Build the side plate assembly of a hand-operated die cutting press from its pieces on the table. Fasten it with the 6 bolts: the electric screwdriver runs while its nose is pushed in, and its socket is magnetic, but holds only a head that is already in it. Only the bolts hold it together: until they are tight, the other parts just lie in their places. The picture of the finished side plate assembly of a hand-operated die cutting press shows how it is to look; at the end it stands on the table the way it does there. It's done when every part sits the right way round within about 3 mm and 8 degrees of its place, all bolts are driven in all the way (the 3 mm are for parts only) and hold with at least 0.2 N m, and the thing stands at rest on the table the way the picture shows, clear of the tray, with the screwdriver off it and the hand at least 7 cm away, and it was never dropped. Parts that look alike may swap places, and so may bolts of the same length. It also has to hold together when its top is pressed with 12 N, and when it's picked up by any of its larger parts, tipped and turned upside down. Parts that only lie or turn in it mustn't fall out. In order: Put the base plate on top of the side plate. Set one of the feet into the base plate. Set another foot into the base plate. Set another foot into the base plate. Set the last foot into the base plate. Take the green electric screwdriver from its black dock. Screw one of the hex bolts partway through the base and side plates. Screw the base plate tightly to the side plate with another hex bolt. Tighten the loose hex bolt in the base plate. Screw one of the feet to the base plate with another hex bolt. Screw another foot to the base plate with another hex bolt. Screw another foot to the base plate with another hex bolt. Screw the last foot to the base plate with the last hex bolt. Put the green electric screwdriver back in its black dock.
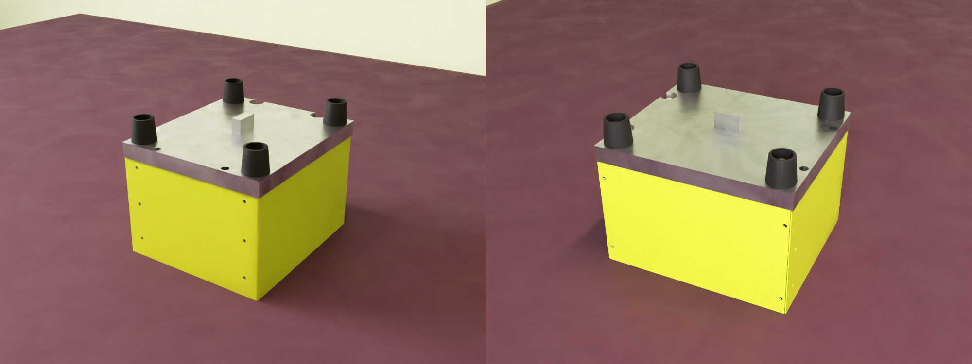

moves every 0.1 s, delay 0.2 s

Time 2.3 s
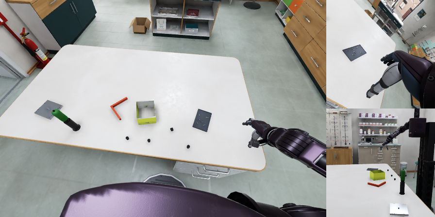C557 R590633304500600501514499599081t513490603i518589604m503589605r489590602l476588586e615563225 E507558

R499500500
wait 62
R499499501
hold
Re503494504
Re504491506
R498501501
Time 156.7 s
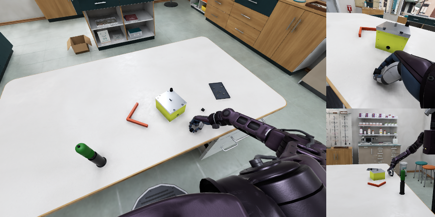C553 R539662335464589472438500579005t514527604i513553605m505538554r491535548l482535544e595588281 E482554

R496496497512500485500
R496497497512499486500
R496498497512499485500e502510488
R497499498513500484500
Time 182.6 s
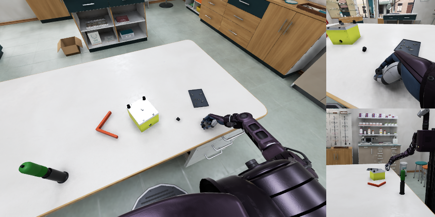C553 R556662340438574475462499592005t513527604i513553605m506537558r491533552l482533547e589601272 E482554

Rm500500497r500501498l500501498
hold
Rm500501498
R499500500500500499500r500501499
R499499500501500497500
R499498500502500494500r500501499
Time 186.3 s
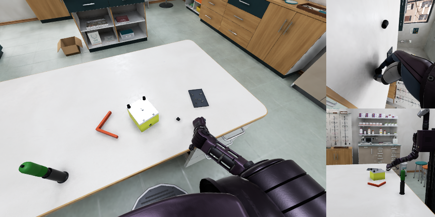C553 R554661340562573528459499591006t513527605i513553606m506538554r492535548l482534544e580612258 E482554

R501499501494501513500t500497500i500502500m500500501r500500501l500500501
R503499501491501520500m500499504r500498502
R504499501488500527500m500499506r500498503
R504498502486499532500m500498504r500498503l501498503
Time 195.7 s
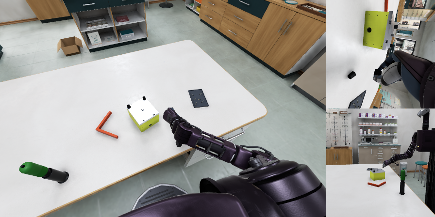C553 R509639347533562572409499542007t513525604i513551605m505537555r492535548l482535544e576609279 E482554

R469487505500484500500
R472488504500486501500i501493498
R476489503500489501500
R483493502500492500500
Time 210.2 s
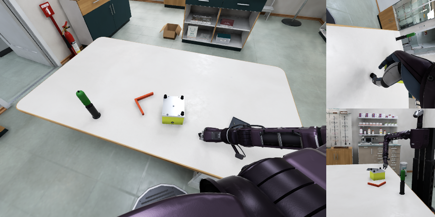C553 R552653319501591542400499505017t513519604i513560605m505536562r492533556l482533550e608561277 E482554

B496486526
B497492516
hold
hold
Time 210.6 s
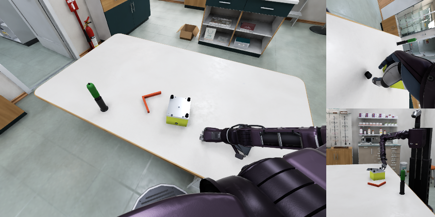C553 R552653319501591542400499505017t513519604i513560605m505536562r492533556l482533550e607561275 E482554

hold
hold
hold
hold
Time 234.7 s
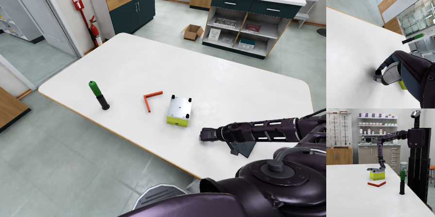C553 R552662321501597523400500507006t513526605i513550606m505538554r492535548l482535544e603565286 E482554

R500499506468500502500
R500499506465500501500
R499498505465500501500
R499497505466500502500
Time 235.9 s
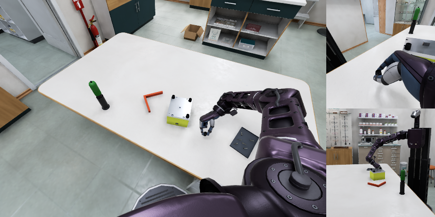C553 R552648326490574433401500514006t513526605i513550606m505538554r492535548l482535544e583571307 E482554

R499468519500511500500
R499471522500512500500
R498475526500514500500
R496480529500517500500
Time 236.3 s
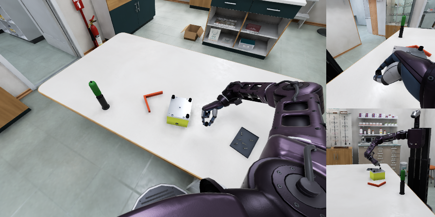C553 R552636334481574435404500528006t513526605i513550606m505538554r492535548l482535544e587565306 E482554

R495485530500520500500
R495489529500522500500
R495493525500523500500
R494496521501524500500
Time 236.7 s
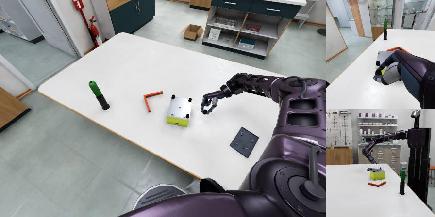C553 R550629346465574442415500552006t513526605i513550606m505538554r492535548l482535544e588563306 E482554

R492498514501524500500
R491499507500524500500
R491500499500524500500
R491500493501524500500
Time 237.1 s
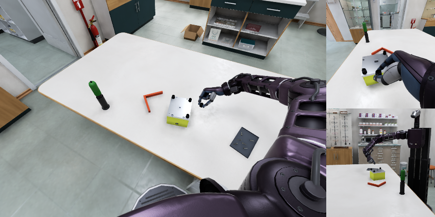C553 R546628354448574457437500577006t513526605i513550606m505538554r492535548l482535544e593561301 E482554

R490500487501524500500
R489500482500524500500
R488500478500522500500
R489500478500519500500
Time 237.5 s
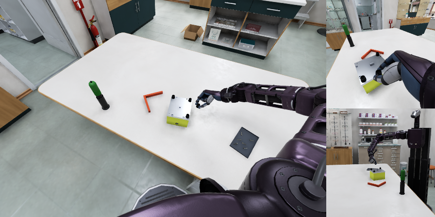C553 R542629350437574477466500594005t513526605i513550606m505538554r492535548l482535544e601557291 E482554

R492500483500514500500
R495500489500509500500
R497499493500505500500
R497500494500504500500
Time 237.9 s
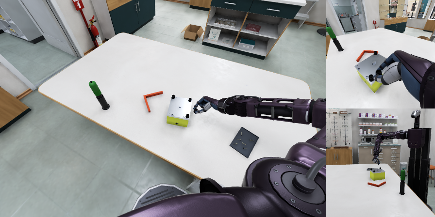C553 R539629344433574490486500599005t513526605i513550606m505538554r492535548l482535544e605557285 E482554

R497499494500504500500
R497500493500504500500e503505491
R496499491500505500500
R496499490500506500500e503504490
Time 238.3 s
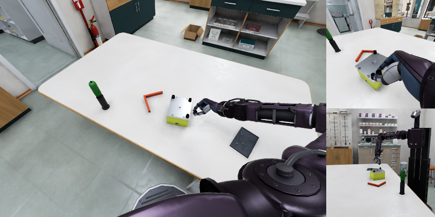C553 R538628342433574494492501600005t513526605i513550606m505538554r492535548l482535544e606557282 E482554

R496496492501507500500
R495498491501506500500t500508497
R496497493500504500500
R496499495500503501500
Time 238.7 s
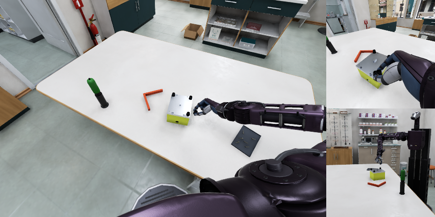C553 R537624338433574500500500600005t513526605i513550606m505538554r492535548l482535544e607554279 E482554

hold
hold
hold
hold
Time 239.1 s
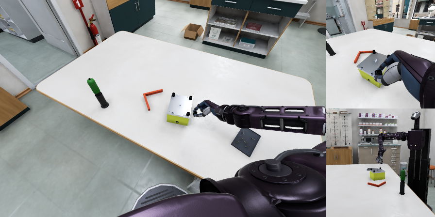C553 R536624337432574502503500600005t512526604i513550606m505538554r492535548l482535544e607553279 E482554

Rt501507498
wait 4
B501502498
B505509492
B511518484
R496499500500500499500t502507498 B518528476
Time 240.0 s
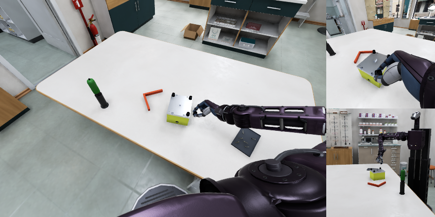C553 R536624337432573502503500600005t512526604i513550606m505538554r492535548l482535544e606553279 E482554

B523536469
B527542463
B531548457
B534552454
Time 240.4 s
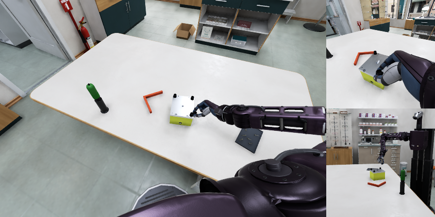C553 R536624337433574502503500600005t513526604i513549606m505538554r492535548l482535544e607553279 E482554

B536555452
B537556451
Rt500507498 B536554452
B534552454
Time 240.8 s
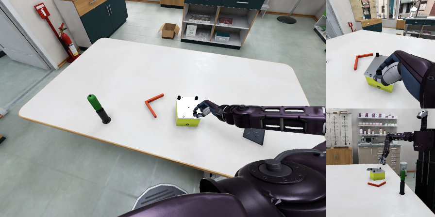C553 R536624337433574502503500600005t513526604i513549606m505538554r492535548l482535544e608553279 E482554

B531547458
B527542462
B522535469
B517528476
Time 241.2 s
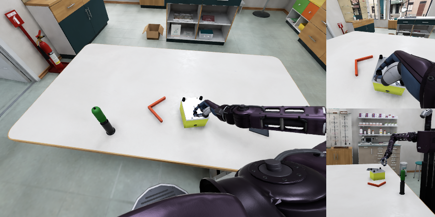C553 R537624337433574502503500600005t513526604i513549606m505538554r492535548l482535544e609553279 E482554

B512519483
B506509492
hold
hold
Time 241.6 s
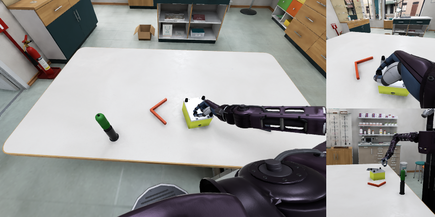C553 R537624337433574502503500600005t513526604i513549606m505538554r492535548l482535544e609553279 E482554

hold
hold
hold
hold
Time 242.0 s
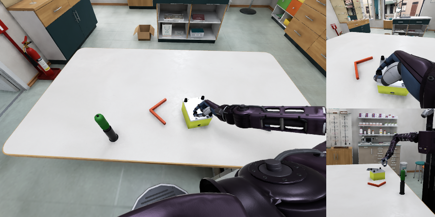C553 R536624337433574502503500600005t513526604i513549606m505538554r492535548l482535544e607553279 E482554

hold
hold
hold
hold
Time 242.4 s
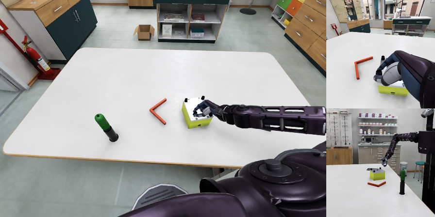C553 R536624337433574502503500600005t513526604i513549606m505538554r492535548l482535544e607553279 E482554

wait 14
R499501500
R499503501
R499507502
R499511503
R500514504500501500500t501507499
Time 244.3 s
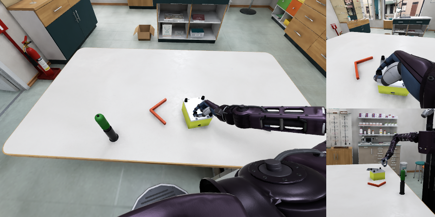C553 R536625337433574502503500600005t513526604i513549606m505538554r492535548l482535544e607554279 E482554

R500515504i501492497
R500514503
R499513501t501508498
R499510500
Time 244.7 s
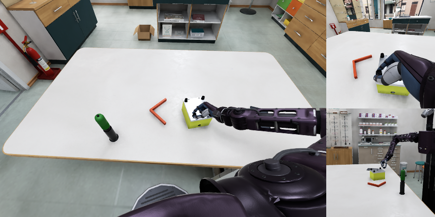C553 R537630339432574503504500600005t513525605i513549605m505538554r492535548l482535544e606558281 E482554

R499507500i501494498
R499504500
R498503500i501493498
hold
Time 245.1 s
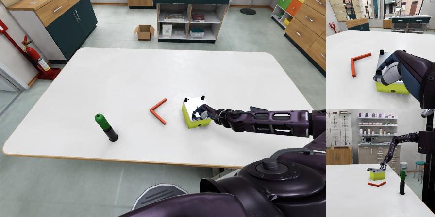C553 R537634339433574503504500600005t513525605i513549605m505538554r492535548l482535544e605560282 E482554

hold
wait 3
Rt501507498i501493498
Rt500503499i500497499
Rt500499500i500501500
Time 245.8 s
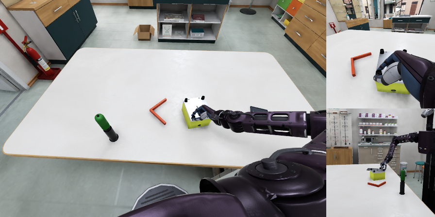C553 R537635339433574503504500600005t513526604i513549606m505538554r492535548l482535544e605561282 E482554

Rt500497500i500503500
Rt500496500i499504500
Rt500493500i499509500m500499502r500500502l500500501
Rt500497500i500507500m500499504r500499504l500500503
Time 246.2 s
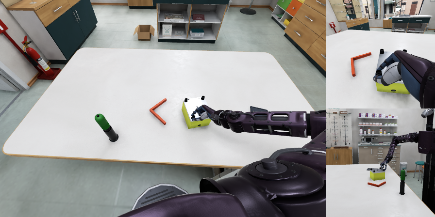C553 R537635339433574503504500600009t513523604i513551606m505538554r492535548l482535544e605561282 E482554

Rm500500503
Rm500498504r500500503l500500502
R499498500m500499503r500500502l501498503
R499497500m500499503
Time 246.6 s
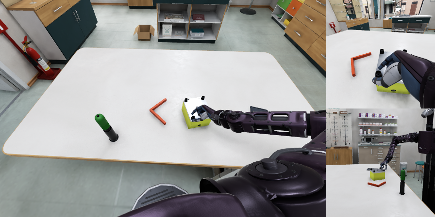C553 R537635339433574503504500600016t513519604i513559606m505536558r492534552l482534547e605561282 E482554

R499494500m500501503r500500502l500499502
R499490500m500501502l500500501
R501487500r500500501
R504488500
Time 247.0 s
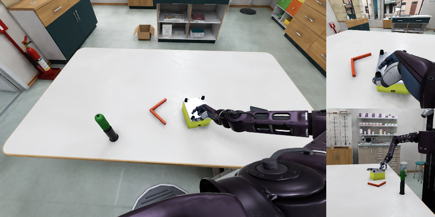C553 R537633339433574503504500600016t513520604i513559606m505536562r492534555l482533550e606559282 E482554

R505489500
R505491500
R504494500
hold
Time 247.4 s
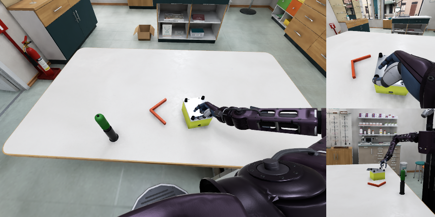C553 R539629339433574503504500600016t513520604i513559606m505536562r492534555l482533550e607555280 E482554

hold
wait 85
Rt500499500i499502500m500500501
Rt500489502i499514500m499503510r500500503l500500501
Rt499470498i500530495m498519527r499505523l500499510
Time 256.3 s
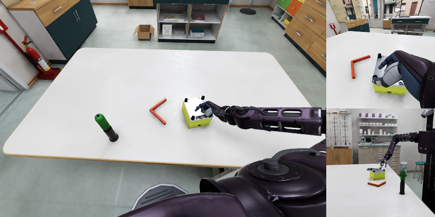C553 R540628339433574503504500600016t513520604i513560606m505536562r492534555l482533550e607555280 E482554

Rt500458489i503541487m497553532r497533540l497514532
Rt499463485i505534486m499563519r496567531l494549534
Rt500477486i505521489m500554500r498568508l490569510
Rt501491492i503509494r502543492l494556487
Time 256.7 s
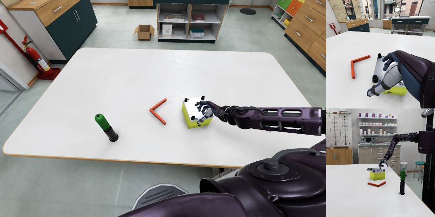C553 R540628339433574503504500600081t512478597i515601596m503583598r488566597l479548584e607555280 E482554

Rt501497496m500511495r502518491l498526482
Rm500503498r501506496l501508491
hold
hold
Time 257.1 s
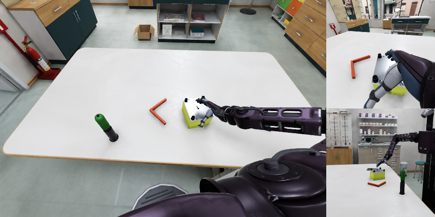C553 R540628339433574503504500600081t513469589i518610590m503611591r489611588l474603573e607555280 E482554

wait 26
R498499500501500499500t500501501i500499500m500499500r500499501
R494499499503499498500t500500501i500499501m500499501
R488499497506497496500t500502502i500499501m500499501r500497503l501499502
R481499494510494493500t500508505i500496503m500498501
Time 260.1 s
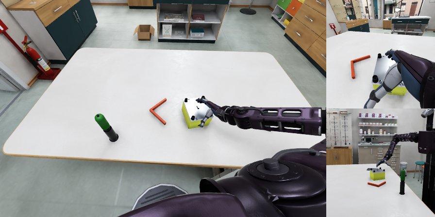C553 R539628339433574503504499600081t513469589i518610590m503610591r489611588l474605571e607555280 E482554

R474499491514491491500t500518510i499490505m500494502r500495504l501496504
R467498489518489489500t501529514i499484508m500491504
R463498488521488487500t501530512i499485507m500491504r500497502l501498502
R461498487522487486500t502528507i500487505m500493503r500497502l501499502
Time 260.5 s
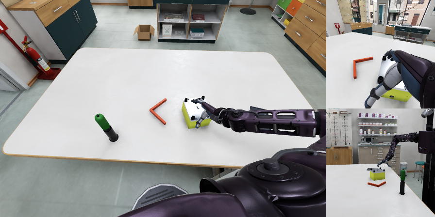C553 R532628336440580509494484598081t513482597i517602594m503606593r490606592l475601574e606559282 E482554

R462498486522487486500t502521502i500490504m500494503r500496503l501497503
R461498486522487486500t499473491i501507500m500498505r500493505l500495505
R460497486522487486500t498472493i501509499m500501503r500495503l500496504e482527516
R460497486522487486500i501506499m500500502r500495503l500496504
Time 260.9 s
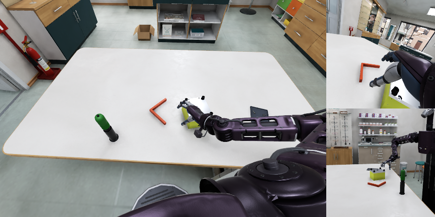C553 R517627332453585525471458586066t515513607i517586601m503596598r490602595l476598577e601570286 E482554

R461498486523487486500t500493498i500498502m500497503r500495503l500495504
R461500486522487486500m500496503
R461500487522487486500t500504503i500496503m500490504r500495503l500493505
R461499487522487486500i500494503m500495503r500495502
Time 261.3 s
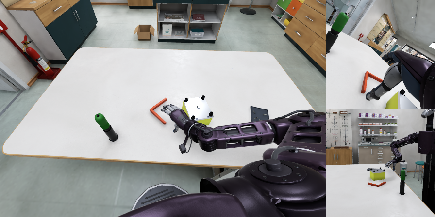C553 R502626327464582545448443563081t513485601i518594601m503596602r490595599l476593583e592581292 E482554

R461499487522487486500t500507503i500494503m500496502r500495502l501495503e470520515
R461499486522487486500t500505502i500494502m500495501r500495501l501497502
R461500487522487486500t500504501m500495500r500494500l500497502
R462500487522487486500t500503501i500497501m500496500l500498501
